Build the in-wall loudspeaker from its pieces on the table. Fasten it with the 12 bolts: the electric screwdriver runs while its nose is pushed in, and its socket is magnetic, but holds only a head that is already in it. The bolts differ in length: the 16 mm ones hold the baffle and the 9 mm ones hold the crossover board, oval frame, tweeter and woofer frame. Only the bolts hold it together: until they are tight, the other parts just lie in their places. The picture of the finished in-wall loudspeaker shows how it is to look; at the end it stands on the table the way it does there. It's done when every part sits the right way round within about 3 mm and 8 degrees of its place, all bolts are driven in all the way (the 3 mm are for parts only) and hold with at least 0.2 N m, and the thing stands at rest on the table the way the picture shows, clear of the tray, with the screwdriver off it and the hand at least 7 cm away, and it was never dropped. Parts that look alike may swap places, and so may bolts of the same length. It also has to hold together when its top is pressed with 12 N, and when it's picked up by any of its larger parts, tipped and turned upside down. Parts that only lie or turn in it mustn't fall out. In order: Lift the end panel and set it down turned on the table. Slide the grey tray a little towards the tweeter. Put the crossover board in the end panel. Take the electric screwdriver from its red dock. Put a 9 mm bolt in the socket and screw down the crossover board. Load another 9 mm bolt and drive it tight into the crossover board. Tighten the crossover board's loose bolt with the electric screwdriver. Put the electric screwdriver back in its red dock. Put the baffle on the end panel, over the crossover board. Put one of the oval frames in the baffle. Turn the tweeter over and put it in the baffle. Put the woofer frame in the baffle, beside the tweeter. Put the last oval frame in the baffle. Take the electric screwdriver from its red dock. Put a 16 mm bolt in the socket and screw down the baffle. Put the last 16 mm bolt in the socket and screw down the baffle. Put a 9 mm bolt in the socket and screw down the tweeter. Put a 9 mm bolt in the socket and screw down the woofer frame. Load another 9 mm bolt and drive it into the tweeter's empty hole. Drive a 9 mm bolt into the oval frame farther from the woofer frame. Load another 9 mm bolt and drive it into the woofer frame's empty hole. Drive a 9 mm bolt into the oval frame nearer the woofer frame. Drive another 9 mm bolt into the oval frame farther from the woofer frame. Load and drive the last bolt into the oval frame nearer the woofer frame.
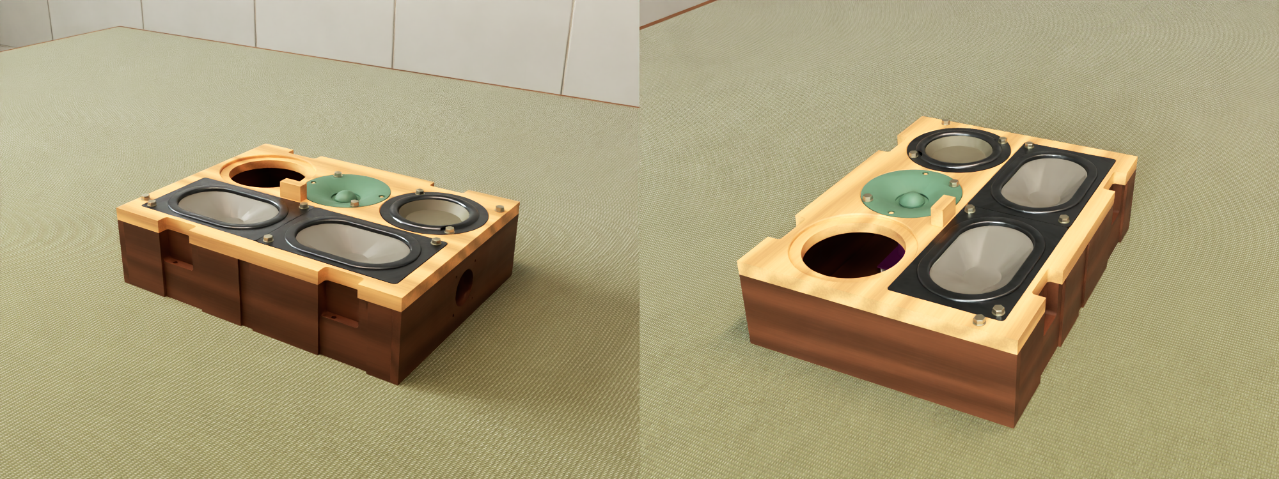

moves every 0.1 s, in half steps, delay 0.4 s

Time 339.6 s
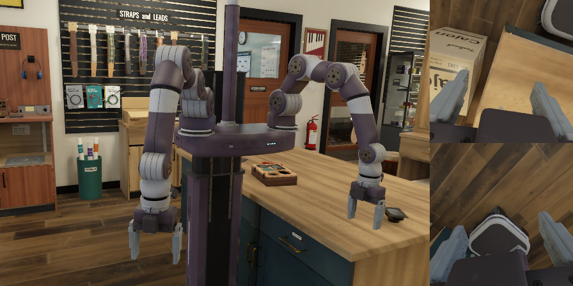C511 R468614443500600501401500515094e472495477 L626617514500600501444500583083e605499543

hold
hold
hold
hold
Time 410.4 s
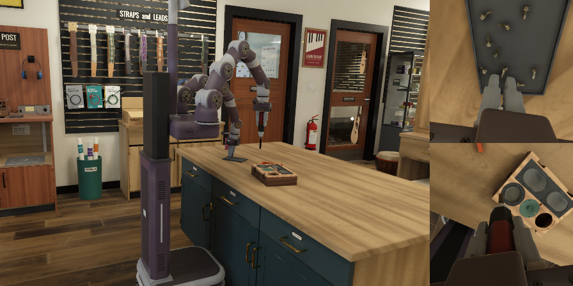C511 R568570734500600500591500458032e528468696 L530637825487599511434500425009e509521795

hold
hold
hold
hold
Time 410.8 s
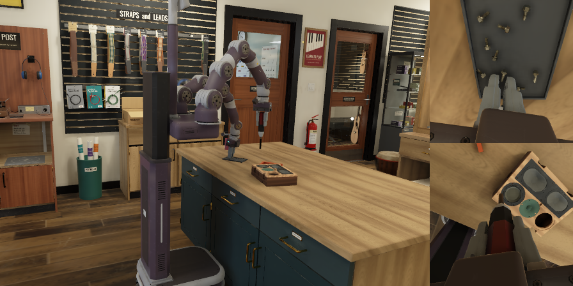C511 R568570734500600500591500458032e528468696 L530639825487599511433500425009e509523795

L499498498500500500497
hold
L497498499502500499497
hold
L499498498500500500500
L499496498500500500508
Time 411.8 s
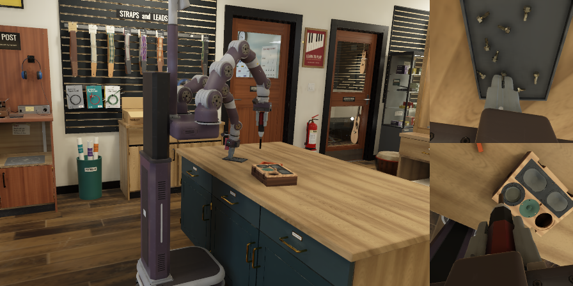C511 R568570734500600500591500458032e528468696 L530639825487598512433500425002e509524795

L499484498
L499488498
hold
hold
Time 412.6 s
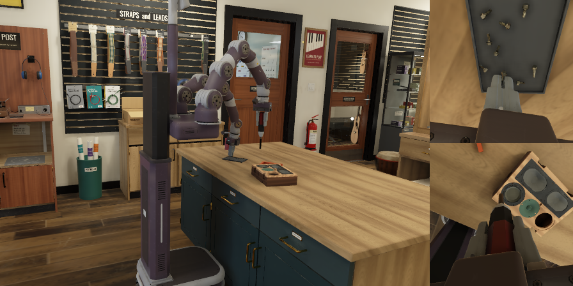C511 R568570734500600500591500458032e528468696 L530636826487598512433500425002e509521794

R498498501500498500500 L503494484499492496500
R498502505500494500500 L511486464499482490500
R496504508500492500500 L520476442499470484500
R496506508500492500500 L526470428497462480500
R498506507500492500500 L532466415495458474500
R498504507500494500500 L537466409492458471500
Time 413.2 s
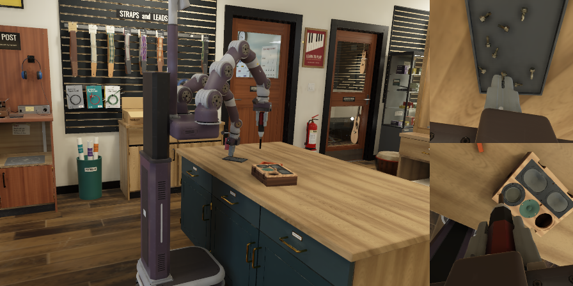C511 R568570734500600500591500459032e528469697 L530636824489599511436501423002e509520794

R498504505500496500500 L537472416495466468500
R497504503 L533482430502478468500
R497502503502498499500 L528488440508488468500e472498442
R498500501502498499500e503502503 L526488447509492471500e442518429
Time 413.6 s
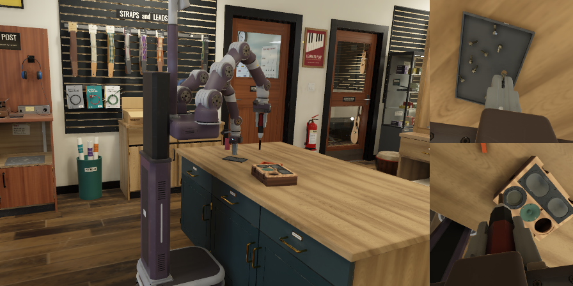C511 R567572737500600499594500465032e529470699 L537630808502600508460508409002e509511787

R497498499 L521488455506494475500e424530433
Re506494506 L519488462503496478500
L512496466502498482500
L514488472504498482500
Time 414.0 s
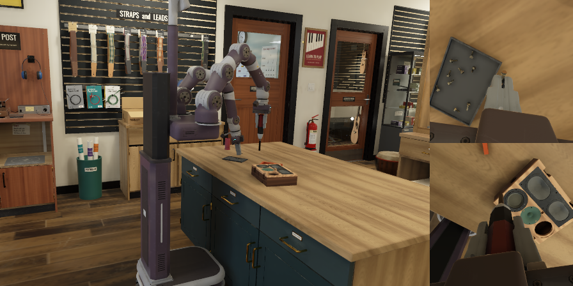C511 R567573738500600500594500466032e529472699 L543627796521597511476516404002e508506777

R497502499 L512496466502498480500
L518492460500498477500
L527488438498498463500
R499498496 L537482416495496447500e523506469
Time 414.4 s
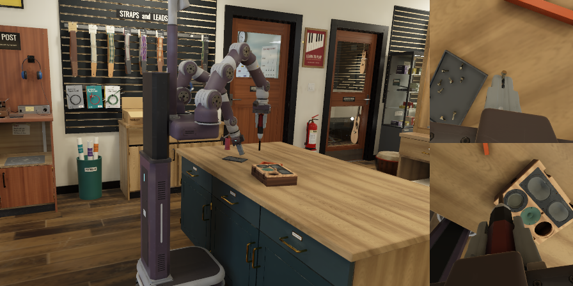C511 R567573738500600500594500467032e530471700 L547625788536592515482523404002e494511766

L540478402488498441500e533520466
R499500498e503504501 L540478400484502440500e536536464
L537478405478504442500e535550467
R497498499 L532478415477506445500e531554468
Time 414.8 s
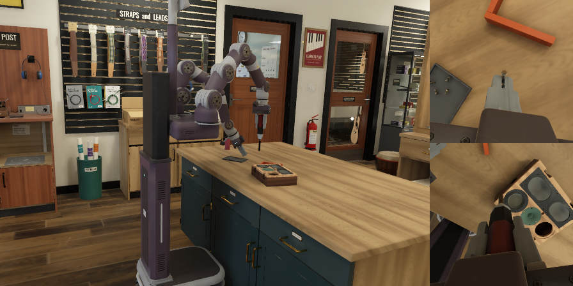C511 R567574738500600500594500467032e530471700 L552623777556581517490526404002e492512760

Re501500502 L527478425478508453500
R497498499 L521484438479508463500e521548476
R498496501 L514486455485506474500
L508494468488504483500e514528487
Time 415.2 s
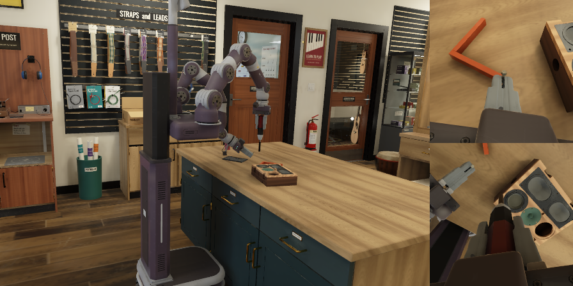C511 R567575738500600500594500467032e530472700 L560619757584554508500515401002e499518752

hold
L500498494
L497498499499500498500
hold
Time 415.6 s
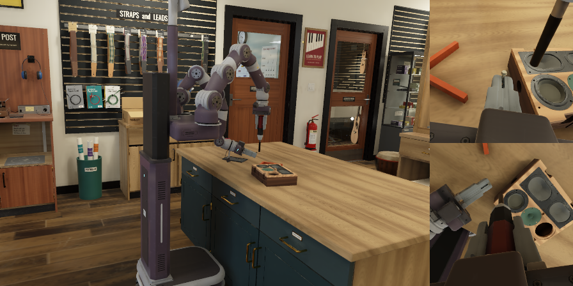C511 R567575738500600500594500467032e530472700 L564616746594535499498503400002e503527747

hold
hold
hold
hold
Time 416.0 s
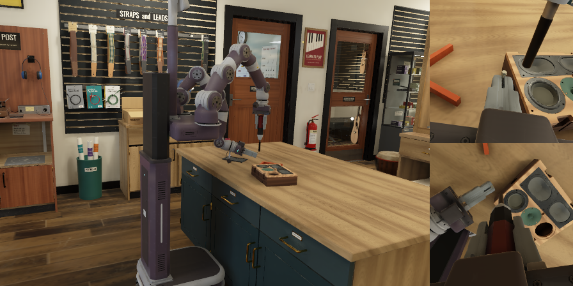C511 R567575738500600500594500467032e530472700 L564616744595531497497500400002e504529746

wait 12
R497496499500498500500
R497496503500490500500
R497496510500478500500
R494498515500466500500
R492498520501458502500
R492498520501456502500
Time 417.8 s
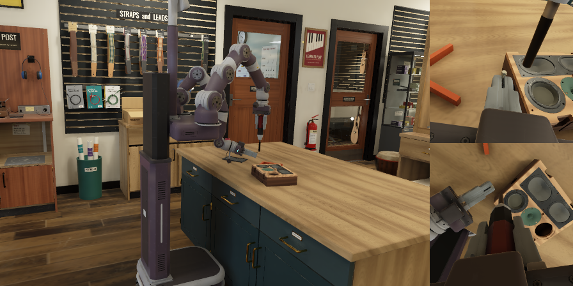C511 R567575738500600500595500468032e530472700 L565616744595531497497500400002e504529746

R494498519501458502500
R494498515500466500500
R494498508500476500500
R497500503502488499500
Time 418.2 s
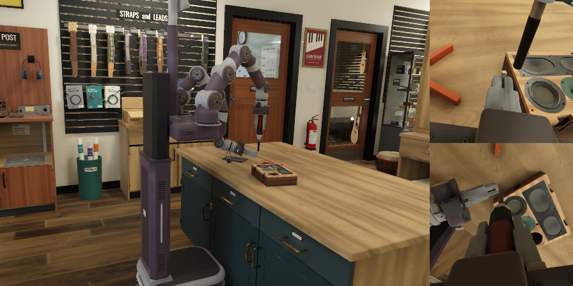C511 R566575741499600500600501493032e530474702 L565616744595531497497500400002e504529746

R498500501
R499500498500500500500
hold
hold
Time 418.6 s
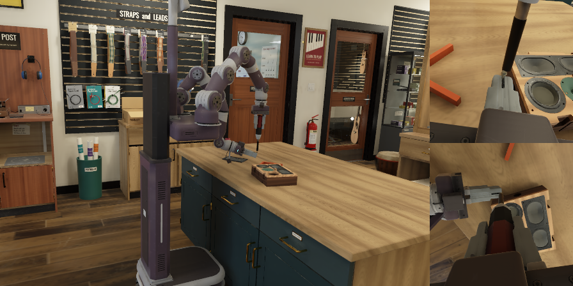C511 R566576744498600499599502514032e530475704 L565616744595531497497500400002e504529746

hold
hold
hold
hold
hold
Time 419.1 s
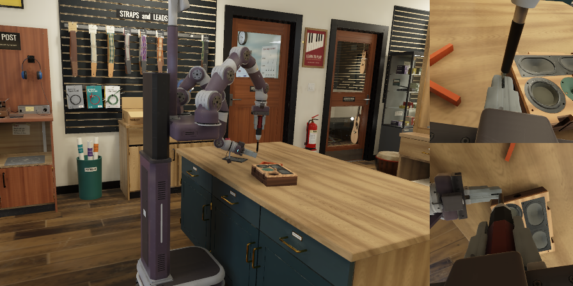C511 R566576744498600500599502515032e530475704 L565616744595531497497500400002e504529746

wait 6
R496498501
R496500501
R497502499
R499502498
hold
R497498499
hold
hold
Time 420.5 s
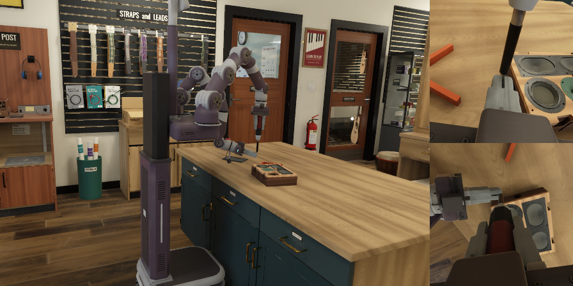C511 R566577744498600500599502515032e530476704 L565616744595531497497500400002e504529746

L500496500
hold
hold
hold
hold
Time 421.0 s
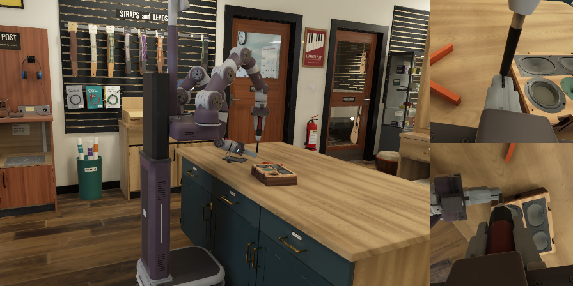C511 R566578744498600500599502515032e530476704 L564616744595531497497500400002e504529746

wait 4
L497498499500500500514
L497498499500500500509
hold
hold
hold
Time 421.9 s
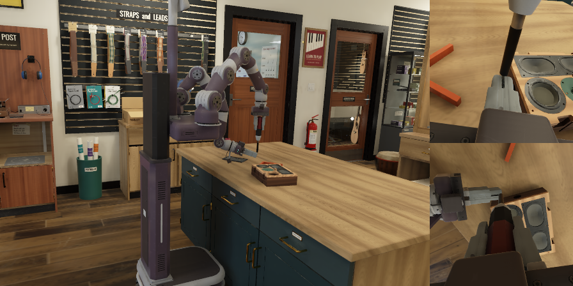C511 R566577744499600500599501515032e530476704 L565616744595531497497500400002e504529746

hold
hold
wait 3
R498496494 L496498499
R495496485500504500500 L489496499
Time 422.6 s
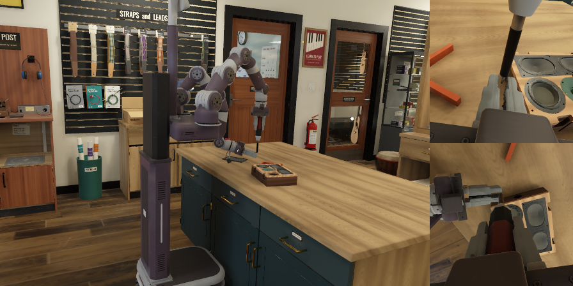C511 R566578744498600500599502515032e530476704 L565616744595531497497500400011e504529746

R494498477500506500500 L482496504503500503503
R493502475499506498500 L481500517506498511497
R493504479497504499500 L481508532510496522497
R494504483500504500500 L478514546513494532500
R494506483500506500500 L471518558516492541500
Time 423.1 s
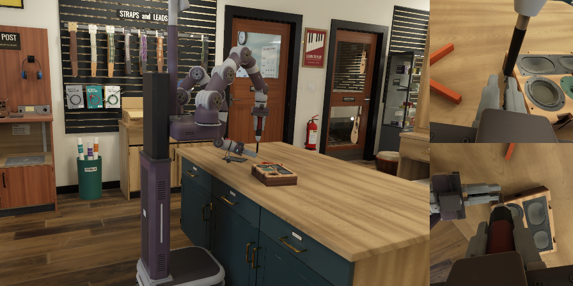C511 R565578743498600500599502514032e530475704 L564616744595531497497500400011e504529746

R493506479 L464520569516492552500
R494506481499504498500 L459522577514492559500
R494506483499504498500 L452524582511494562500
R495506485500504500500 L450522583507496563503
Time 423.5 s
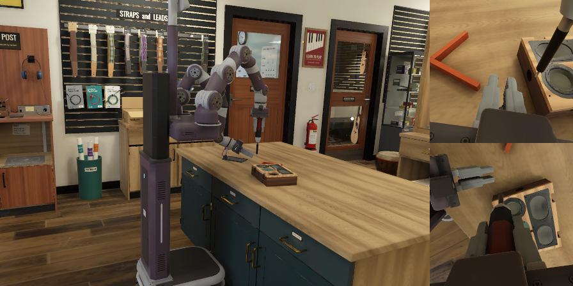C511 R564579738499600500599501510032e530474702 L559618752588548503499508400010e503523749

R495506485500504500500 L448522583501496565500
R498506488500504500500 L454518575497496558497
R497502491 L464512557494498544500
R497500492500502500500 L474508541494500532500
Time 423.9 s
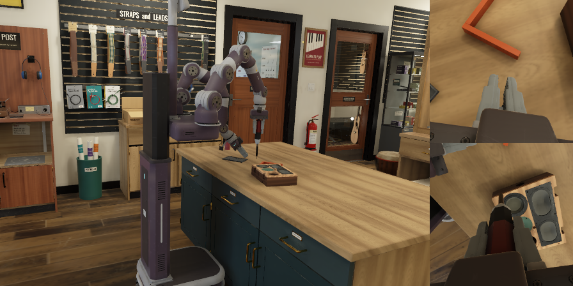C511 R564581735500600500600500507032e530474701 L552622766566574511499516401010e503511758

R496500493 L476506534495500527500e527496537
R496500493e502500499 L477504533494500525500e548490547
R498502494500502500500 L481506536494500525500e556490553
R498502494e498508494 L476510536495502523503e545500550
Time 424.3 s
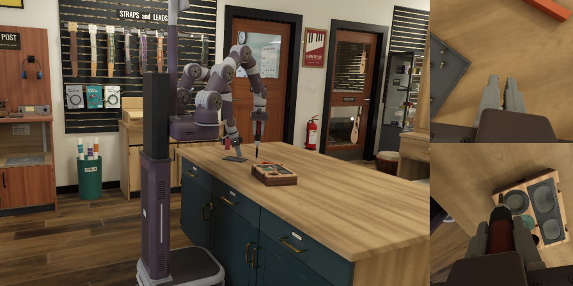C511 R563583733499600500600501505032e530474700 L542627783530595510493513401010e504506768

R499496496 L479504539496504520500e530502545
R496502493e499508496 L476508536496506520497
R498496494 L481502536496506520500
R496502493500502500500 L473512539498512524500
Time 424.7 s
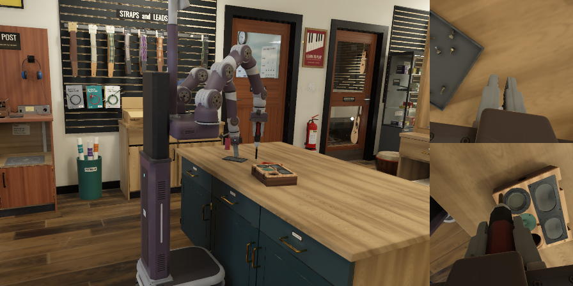C511 R563584732499600500600501504031e531473700 L538628790512599506491507401010e513504776

R499500498 L469514559506524530500
R497506499 L463522572510532535500
R497504499 L467520570511530532500
R497504497 L473516558509526526500
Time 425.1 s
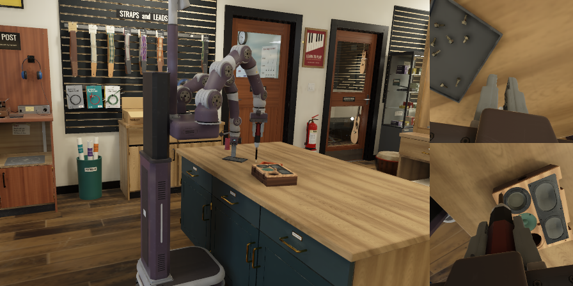C511 R563585731500600500600500503032e531474700 L533630797497600502486502401013e516506784

R499504496 L478510541505520520500
R499502496 L486506526505514513500
hold
L501498502503502501503
